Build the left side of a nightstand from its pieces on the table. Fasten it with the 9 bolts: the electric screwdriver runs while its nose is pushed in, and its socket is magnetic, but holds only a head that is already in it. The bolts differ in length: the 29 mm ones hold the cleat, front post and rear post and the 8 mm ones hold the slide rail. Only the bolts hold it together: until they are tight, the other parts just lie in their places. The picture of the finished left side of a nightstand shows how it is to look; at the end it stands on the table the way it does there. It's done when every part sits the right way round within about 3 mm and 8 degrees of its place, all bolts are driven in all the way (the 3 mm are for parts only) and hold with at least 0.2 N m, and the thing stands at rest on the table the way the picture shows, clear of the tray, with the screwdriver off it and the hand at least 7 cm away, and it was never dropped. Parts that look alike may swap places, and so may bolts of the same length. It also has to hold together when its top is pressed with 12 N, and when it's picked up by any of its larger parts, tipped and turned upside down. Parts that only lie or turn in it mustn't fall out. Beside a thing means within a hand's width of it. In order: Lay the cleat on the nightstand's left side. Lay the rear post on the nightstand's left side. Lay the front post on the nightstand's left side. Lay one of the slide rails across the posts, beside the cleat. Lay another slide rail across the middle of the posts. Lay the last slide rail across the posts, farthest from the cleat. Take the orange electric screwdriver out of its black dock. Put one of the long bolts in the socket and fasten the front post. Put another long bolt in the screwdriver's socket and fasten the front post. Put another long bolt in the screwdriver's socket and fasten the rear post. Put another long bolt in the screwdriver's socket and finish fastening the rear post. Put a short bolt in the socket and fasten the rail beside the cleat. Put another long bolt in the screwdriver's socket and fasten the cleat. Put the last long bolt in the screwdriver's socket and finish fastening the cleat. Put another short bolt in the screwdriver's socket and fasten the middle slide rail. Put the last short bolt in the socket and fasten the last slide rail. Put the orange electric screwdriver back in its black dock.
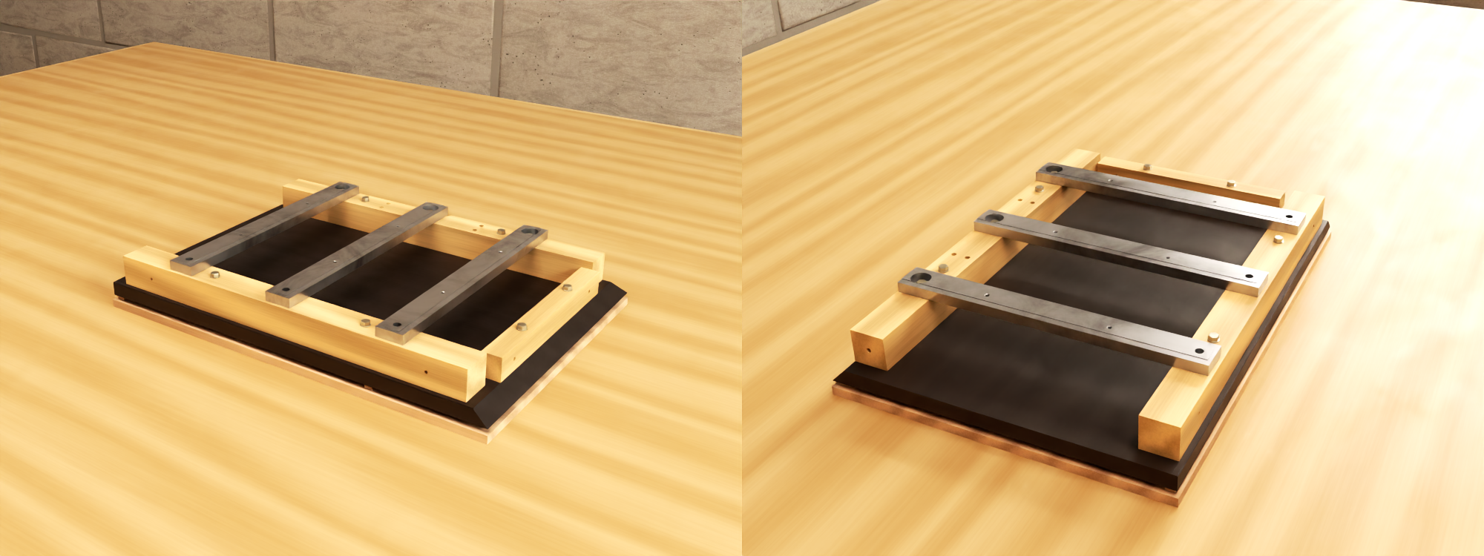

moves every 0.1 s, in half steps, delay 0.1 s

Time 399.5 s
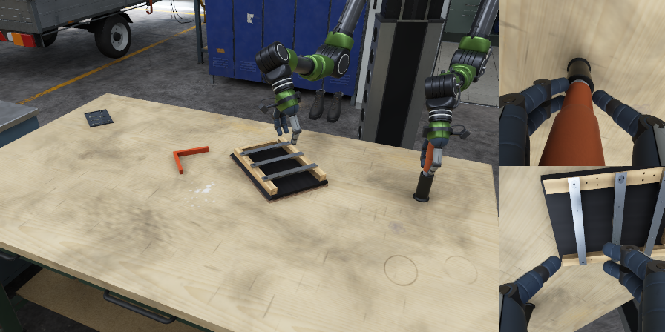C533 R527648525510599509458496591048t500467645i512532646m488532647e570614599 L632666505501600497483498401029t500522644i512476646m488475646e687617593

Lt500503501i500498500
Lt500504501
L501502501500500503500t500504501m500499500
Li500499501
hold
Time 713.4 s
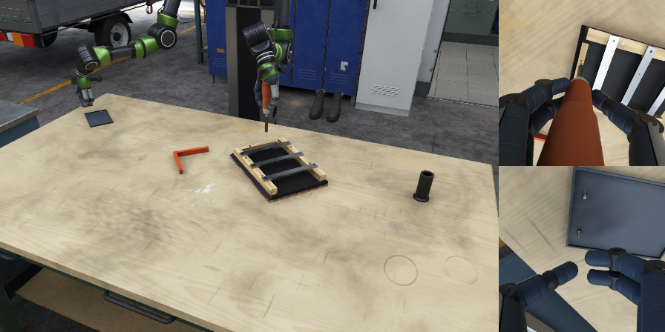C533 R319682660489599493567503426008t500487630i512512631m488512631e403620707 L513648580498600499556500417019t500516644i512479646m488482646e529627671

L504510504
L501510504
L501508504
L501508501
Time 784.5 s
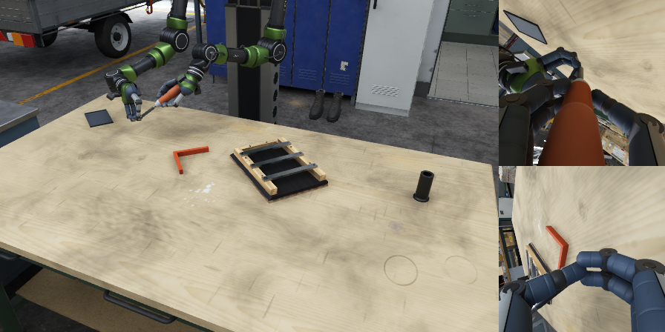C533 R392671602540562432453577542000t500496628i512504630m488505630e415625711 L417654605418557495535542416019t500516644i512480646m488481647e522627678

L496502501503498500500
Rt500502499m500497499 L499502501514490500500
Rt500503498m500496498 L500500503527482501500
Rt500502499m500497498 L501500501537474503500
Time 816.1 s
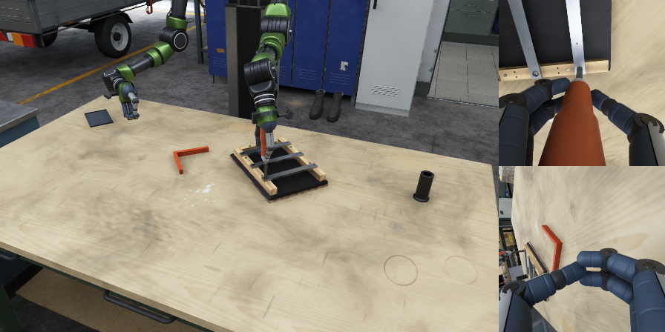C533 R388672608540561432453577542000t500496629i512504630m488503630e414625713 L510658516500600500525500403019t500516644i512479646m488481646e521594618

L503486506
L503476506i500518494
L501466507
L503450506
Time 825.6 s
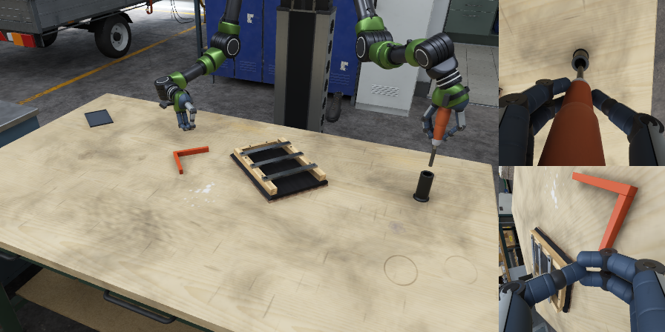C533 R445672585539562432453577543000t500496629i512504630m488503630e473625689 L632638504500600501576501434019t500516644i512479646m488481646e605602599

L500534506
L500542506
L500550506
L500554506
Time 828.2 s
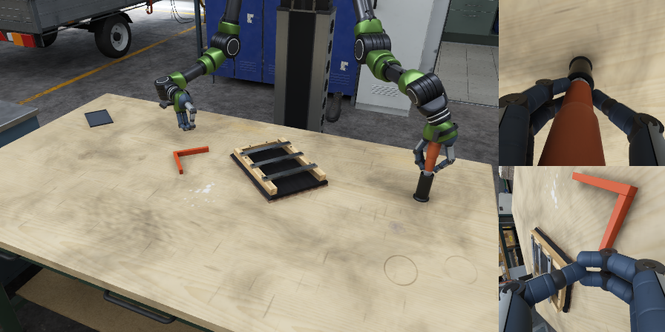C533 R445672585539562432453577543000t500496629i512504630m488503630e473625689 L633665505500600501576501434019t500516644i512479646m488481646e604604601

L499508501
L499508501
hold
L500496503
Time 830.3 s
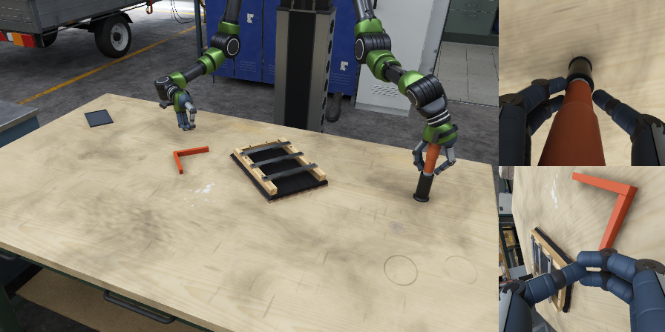C533 R445672585539562432453577543000t500496629i512504630m488503630e473625689 L633666505500600501576501434037t500526645i512470647m488472647e604604601

Lt500506500i500499500m500497500
hold
Lt500503500i500499500
L499496501t500508500i500493500m500494500
L499494501t500502500i500499500m500499500
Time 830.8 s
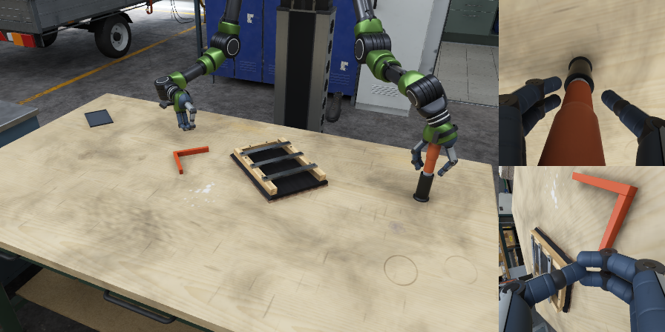C533 R445672585539562432453577543000t500496629i512504630m488503630e473625689 L633666505500600501576501434046t500532645i512469647m488468647e604604601

L499484501t500508500i500492500m500492500
L500470503
L500448503
L501430501
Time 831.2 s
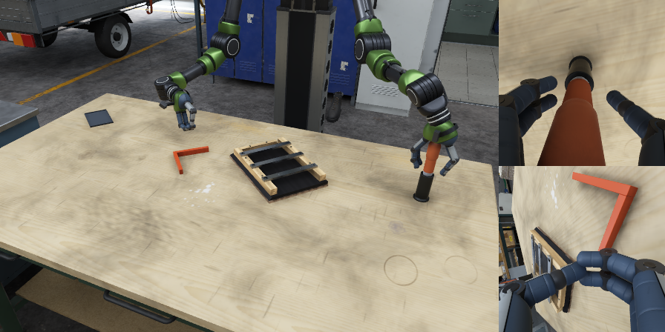C533 R445672585539562432453577543000t500496629i512504630m488503630e473625689 L633664505500600501576501434061t500540645i512461647m488461647e604604601

L501416501
L501408501
L500406503
L499404501
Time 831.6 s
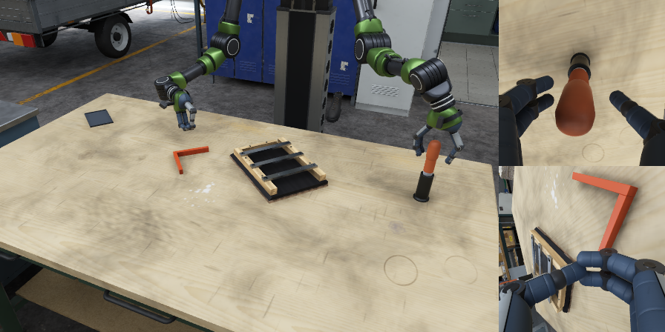C533 R445672585539562432453577543000t500496629i512504630m488503630e473625689 L633651505500600501576500434064t500541645i512460647m488460647e605604601

L499412501
L499422501
L500444503
hold
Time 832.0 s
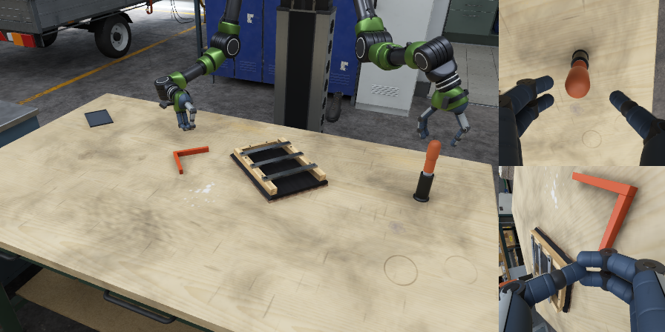C533 R445672585539562432453577543000t500496629i512504630m488503630e473625689 L633638505500600501575501434064t500541645i512460647m488460647e605602599

hold
hold
hold
hold
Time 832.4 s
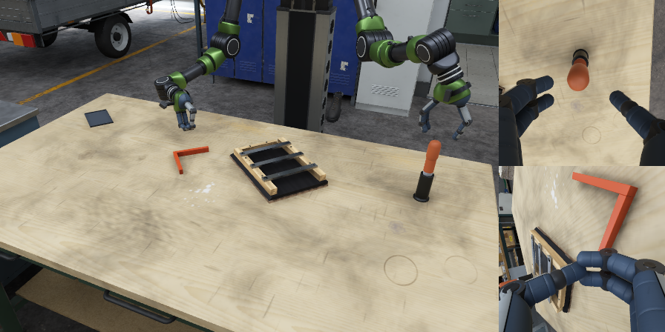C533 R445672585539562432453577543000t500495629i512504631m488504630e473625689 L633635505500600501576501434064t500541645i512460647m488460647e605601598

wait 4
Rt500498500i500502500m500503500
Rt500494501i500505500m500505501
Rt500493501i500506500m500506501
hold
Rm500503500
hold
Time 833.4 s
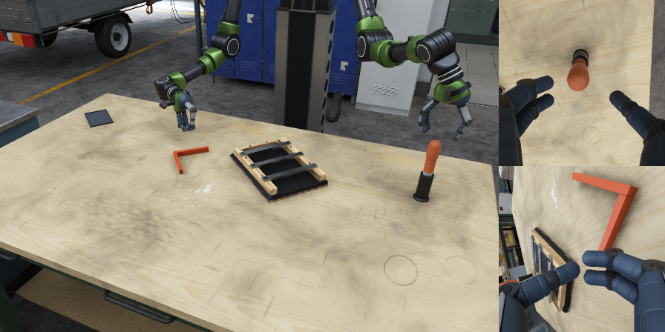C533 R445672585539562432453577543005t500488630i512510631m488510631e473625689 L633635505500600501576501434064t500541645i512460647m488460647e605601598

hold
Rt500495500i500506500m500506500
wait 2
Rt500498500
Rt500493500i500506500m500506500
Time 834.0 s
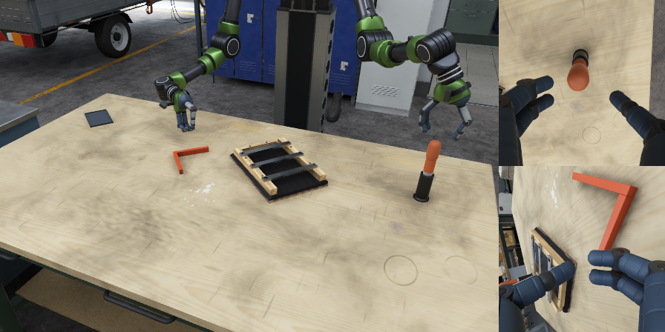C533 R445672585539562432453577543015t500484630i512516631m488515631e473625689 L633635505500600501576501434064t500541645i512460647m488460647e605601598

Rt500492500i500507500m500507500
hold
hold
hold
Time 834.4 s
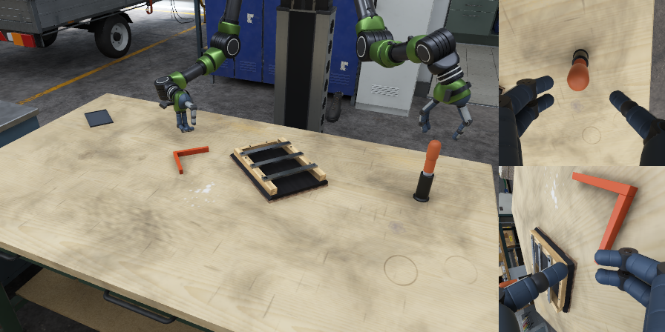C533 R445672585539562432453577543029t500476630i512522631m488522631e473625689 L633635505500600501576501434064t500541645i512460647m488460647e605601598

hold
Rt500495500i500506500m500506500
hold
hold
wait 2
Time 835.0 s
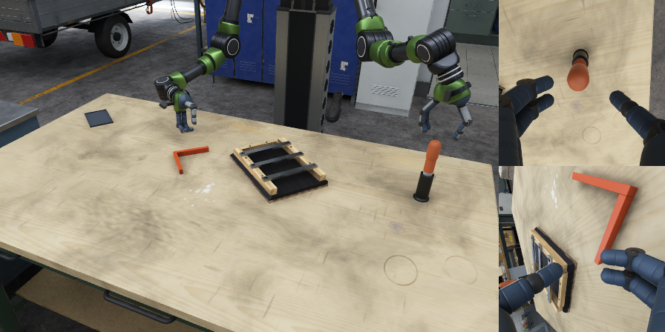C533 R445672585539562432453577543039t500471630i512528631m488528631e473625689 L633635505500600501576501434064t500541645i512460647m488460647e605601598

hold
Rt500497500i500502500m500503500
hold
Ri500502500
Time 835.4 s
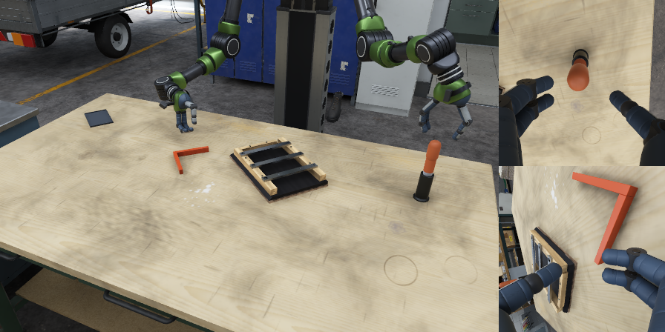C533 R445672585539562432453577543042t500470630i512529631m488529631e473625689 L633635505500600501576501434064t500541645i512460647m488460647e605601598

hold
hold
hold
hold
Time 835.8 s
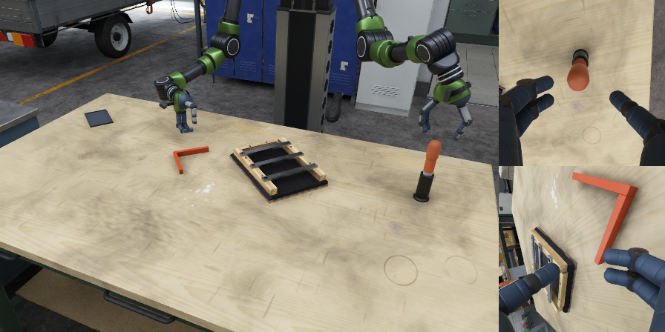C533 R445672585539562432453577543045t500468630i512530631m488531631e473625689 L633635505500600501576501434064t500541645i512460647m488460647e605601598

done
